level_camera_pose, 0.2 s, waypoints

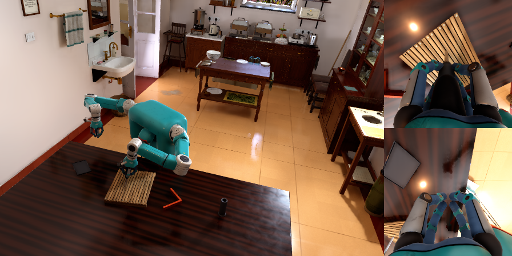R -596 1141 1818, 1 100 0, 86 0 52, 13, tips 0 -13 123, 13 0 123, 0 13 123, -13 0 123. L -295 1126 1390, -21 98 3, -97 -20 -13, 22, tips 0 18 122, 20 0 122, 0 -17 122, -14 0 122. Base. Camera 2069, 4 49 87, 100 -8 0
R351785705501600500586500552013t500500500i500500500m500500500r500500500 L426782598479598503403480487022t500500500i500500500m500500500r500500500 B500500500

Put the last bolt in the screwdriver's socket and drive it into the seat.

R351785704501600499585500552012t500501500i499500500 L436781590486599500407487465007t502480488i467498477m509532477r521497487
